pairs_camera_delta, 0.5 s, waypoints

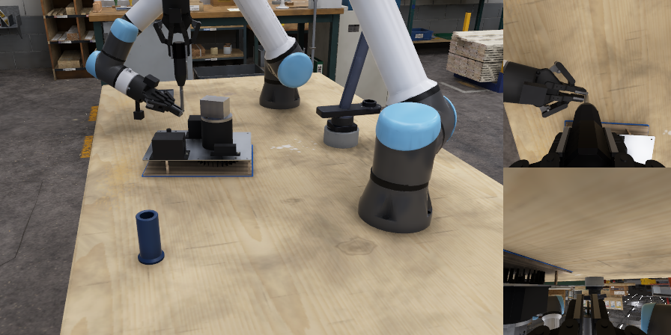R -233 -177 1443, 86 50 -1, 25 -41 88, 8. L -209 -340 1361, 0 90 43, 100 -3 5, 34. Camera 510, 0 -91 -41

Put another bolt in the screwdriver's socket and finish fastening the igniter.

R: position x=-26 y=-23 z=+30 rotation rx=+6.3 ry=+0.6 rz=+4.4 grip=+1 | L: position x=-3 y=-10 z=-33 grip=-10
